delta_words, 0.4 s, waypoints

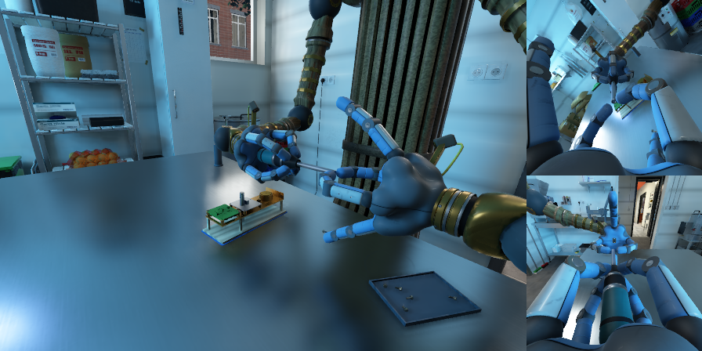R 62 143 531, 61 4 -79, -58 71 -41, 21, tips 0 -20 174, 21 0 173, 0 20 175, -20 -1 174. L 135 141 442, -59 0 81, 81 1 59, 16, tips 0 18 163, 129 0 170, 0 -18 163, -137 0 166. Base. Camera 345, 0 32 95, 100 -1 0

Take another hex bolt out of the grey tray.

R up 1 tipaway 0 close 15t501520487i472500481m501467475r529500480 L right 5 near 5 close 2t500499500i516500488m499501501r494500495
